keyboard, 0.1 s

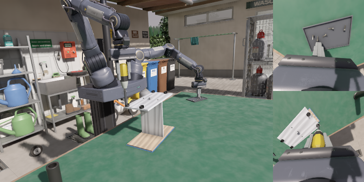R -63 109 761, -1 100 -1, -92 -1 -39, 33. L 496 413 1448, 0 100 0, -99 0 -15, 0. Base. Camera 436, -2 23 97, 100 7 0

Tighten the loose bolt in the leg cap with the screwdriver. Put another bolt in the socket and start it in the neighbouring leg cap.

R> x33
